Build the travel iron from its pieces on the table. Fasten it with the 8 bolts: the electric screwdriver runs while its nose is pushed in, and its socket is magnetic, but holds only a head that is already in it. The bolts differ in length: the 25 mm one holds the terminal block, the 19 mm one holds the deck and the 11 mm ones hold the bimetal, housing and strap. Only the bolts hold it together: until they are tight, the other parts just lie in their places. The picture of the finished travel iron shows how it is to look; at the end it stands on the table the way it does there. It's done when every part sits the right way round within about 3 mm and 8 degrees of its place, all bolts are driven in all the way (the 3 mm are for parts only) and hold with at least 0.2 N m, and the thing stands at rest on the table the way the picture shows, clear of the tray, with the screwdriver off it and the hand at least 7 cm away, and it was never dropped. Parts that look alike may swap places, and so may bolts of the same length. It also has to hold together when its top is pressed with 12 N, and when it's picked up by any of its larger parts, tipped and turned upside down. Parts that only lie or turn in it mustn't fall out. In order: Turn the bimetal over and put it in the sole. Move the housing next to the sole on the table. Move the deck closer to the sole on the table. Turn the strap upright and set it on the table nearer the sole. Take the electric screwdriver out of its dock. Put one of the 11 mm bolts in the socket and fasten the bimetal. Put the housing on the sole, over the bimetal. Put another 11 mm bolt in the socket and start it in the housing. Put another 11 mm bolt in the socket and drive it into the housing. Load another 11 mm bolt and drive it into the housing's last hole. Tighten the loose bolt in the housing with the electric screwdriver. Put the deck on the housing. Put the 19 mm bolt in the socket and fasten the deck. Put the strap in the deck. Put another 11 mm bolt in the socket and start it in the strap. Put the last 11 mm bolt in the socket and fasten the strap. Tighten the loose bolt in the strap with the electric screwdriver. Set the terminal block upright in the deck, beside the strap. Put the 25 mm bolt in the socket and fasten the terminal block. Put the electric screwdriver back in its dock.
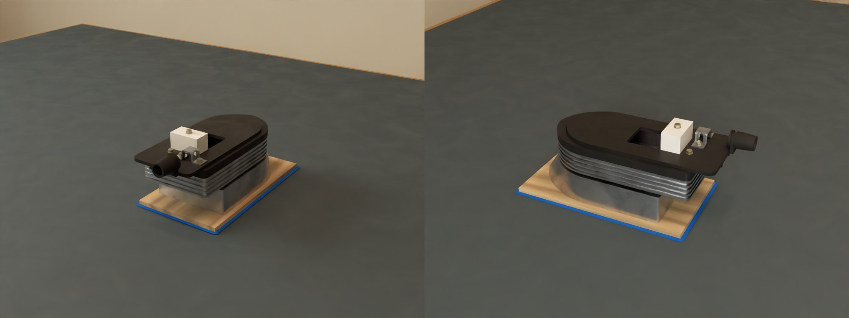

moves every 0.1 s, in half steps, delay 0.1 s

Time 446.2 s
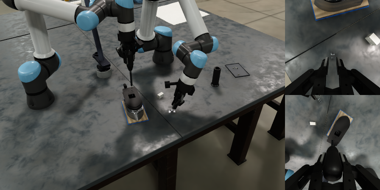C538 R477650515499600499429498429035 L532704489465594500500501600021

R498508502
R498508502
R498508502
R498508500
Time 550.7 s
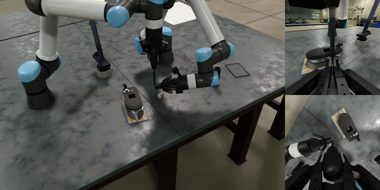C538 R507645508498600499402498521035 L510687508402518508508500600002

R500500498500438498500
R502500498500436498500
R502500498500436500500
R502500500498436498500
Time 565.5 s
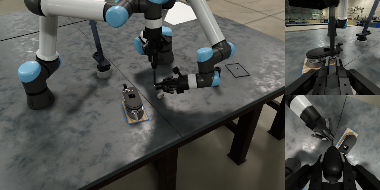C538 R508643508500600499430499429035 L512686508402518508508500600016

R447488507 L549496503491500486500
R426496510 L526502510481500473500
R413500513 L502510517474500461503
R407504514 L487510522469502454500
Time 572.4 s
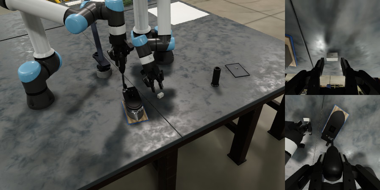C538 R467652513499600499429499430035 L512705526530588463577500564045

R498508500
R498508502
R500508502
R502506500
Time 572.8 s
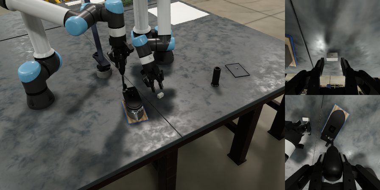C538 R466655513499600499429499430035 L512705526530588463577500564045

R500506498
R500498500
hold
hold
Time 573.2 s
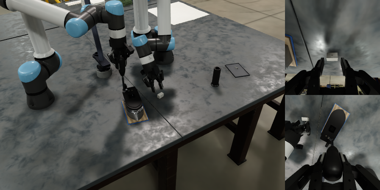C538 R466656513499600499429499430035 L512705526530588463577500564045

hold
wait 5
R500496498
hold
R500498498
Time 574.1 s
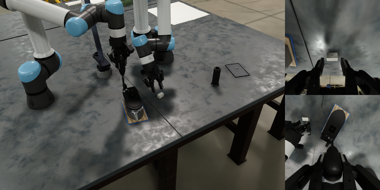C538 R467655513499600499429499430035 L512705526530588463577500564045

R500504498
R500508498
R500508500
R500506500
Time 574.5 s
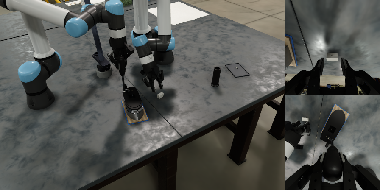C538 R467656513499600499429499430035 L512705526530588463577500564045

R500506500
R500498500
hold
hold
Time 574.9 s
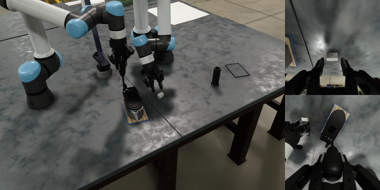C538 R467656513499600499429499430035 L512705526530588463577500564045

hold
hold
hold
hold
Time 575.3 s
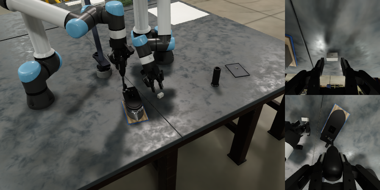C538 R467657513499600499429499430035 L512705526530588463577500564045

hold
hold
R500500498
R503502497
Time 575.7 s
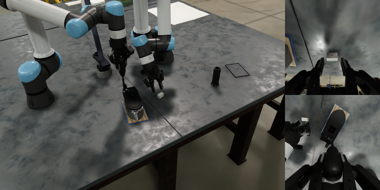C538 R467657513499600499429499430035 L512705526530588463577500564045

R504502499
R503502503
R501502504
R499502506
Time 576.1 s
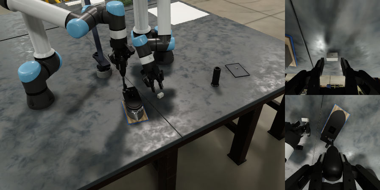C538 R467657513499600499429498430035 L512705526530588463577500564045

R495502503
R494502501
R494502499
R497502497
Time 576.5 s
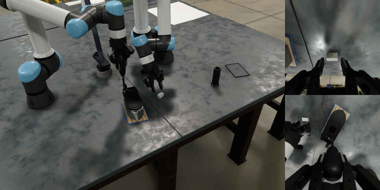C538 R467657513500600499429499430035 L512705526530588463577500564045

R499500494
R501500494
R505500497
hold
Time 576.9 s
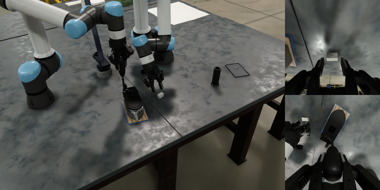C538 R466657513500600500429500430035 L512705526530588463577500564045

hold
R502500502
R500500502
R498500502
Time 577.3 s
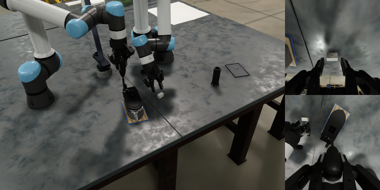C538 R467657513499600500429499430035 L512705526531588463577500564045

hold
hold
hold
hold
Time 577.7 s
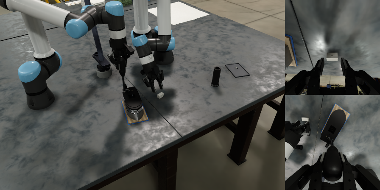C538 R467657513500600499429499430035 L512705526530588463577500564045

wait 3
R500502500
R500504500
R500508500
hold
R500506500
hold
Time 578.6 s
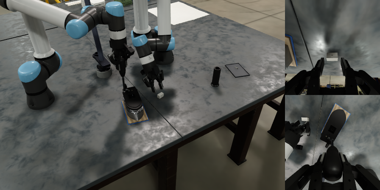C538 R467657513499600499429499430035 L512705526530588463577500564045

R500508500
hold
R500508500
hold
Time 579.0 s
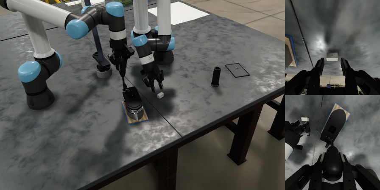C538 R467658513499600499429499430035 L512705526530588463577500564045

hold
R498508500
hold
R500508500
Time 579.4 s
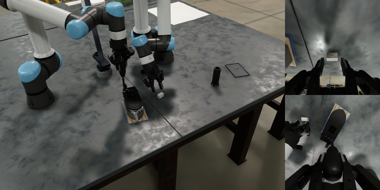C538 R467658513499600499429499430035 L512705526530588463577500564045

hold
R500508500
hold
hold
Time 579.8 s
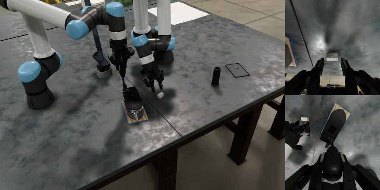C538 R467658513499600499429499430035 L512705526530588463577500564045

hold
hold
hold
R500508500
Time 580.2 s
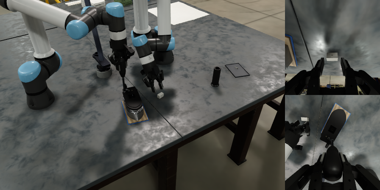C538 R467658513499600499429499430035 L512705526530588463577500564045

hold
hold
R498508500
hold
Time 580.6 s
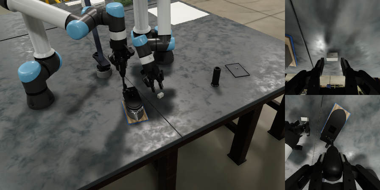C538 R467658513499600499429499430035 L512705526530588463577500564045

hold
R500508500
R500510500
hold
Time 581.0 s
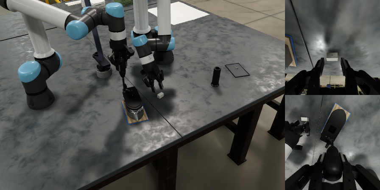C538 R467658513499600499429499430035 L512705526530588463577500564045

hold
hold
hold
hold
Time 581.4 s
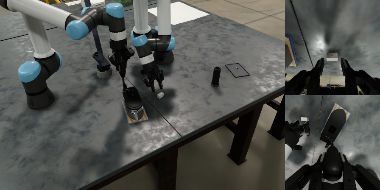C538 R467659513499600499429499430035 L512705526530588463577500564045

hold
R500510500
hold
hold
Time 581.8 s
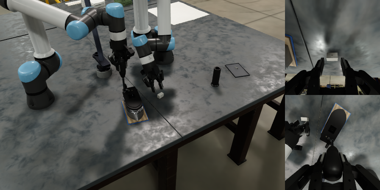C538 R467659513499600499429499430035 L512705526531588463577500564045

R498508500
hold
hold
R500510500
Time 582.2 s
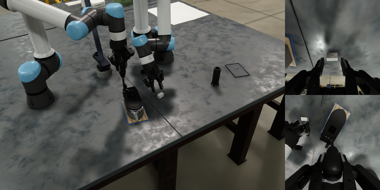C538 R467659513500600499429499430035 L512705526530588463577500564045

hold
R500508500
hold
hold
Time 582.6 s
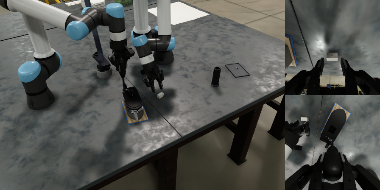C538 R467659513499600499429499429035 L512705526530588463577500564045

hold
R498510500
hold
hold
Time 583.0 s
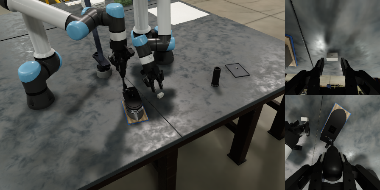C538 R467659513499600499429499430035 L512705526530588463577500564045

R500508500
hold
R500510500
hold
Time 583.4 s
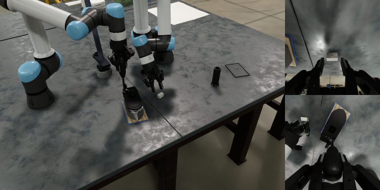C538 R467659513499600499429499430035 L512705526531588463577500564045

hold
hold
hold
hold
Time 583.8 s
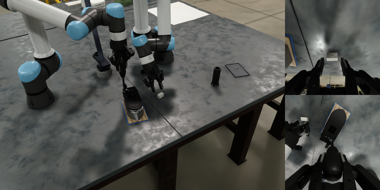C538 R467659513499600499429499430035 L512705526531588463577500564045

hold
hold
hold
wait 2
R498508500
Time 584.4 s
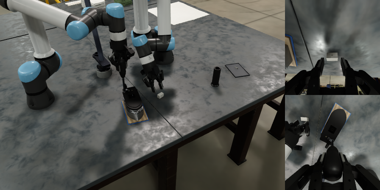C538 R467659513499600499429499430035 L512705526530588463577500564045

R500500500
R500490500
R500482500
R502474500
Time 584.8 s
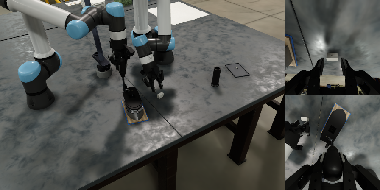C538 R467658513499600499429499430035 L512705526530588463577500564045

R512472503
R523480507
R525490508
R519498506
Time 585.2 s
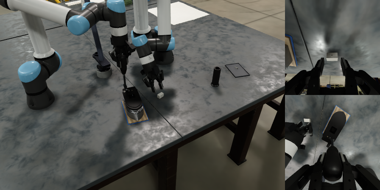C538 R469653514499600499429499430035 L512705526531588463577500564045

R511508505
R503512503
R500508500
hold
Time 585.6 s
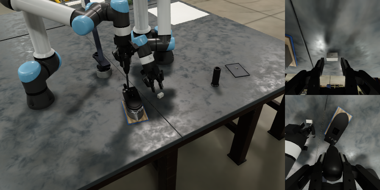C538 R472655515499600499429499430035 L512705526531588463577500564045

hold
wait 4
R500500500
R502502500
R502504500
